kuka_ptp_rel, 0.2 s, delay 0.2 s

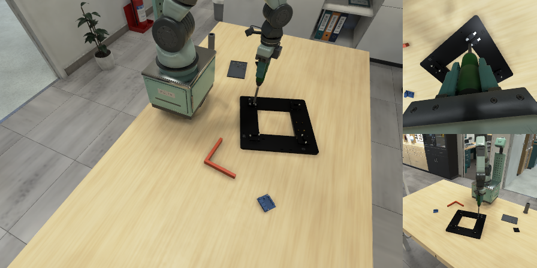R joints -7 21 19 135 -14 26 45, 304 102 212, -1 0 -100, 13 99 0, 34. Camera 394 -654 743, -26 55 -79, 91 42 -1

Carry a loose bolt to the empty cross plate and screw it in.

PTP_REL {A1 -0.24, A2 0.38, A3 -0.29, A4 0.14, A5 -0.30, A6 -0.52, A7 0.26}
GRIP(0.2)
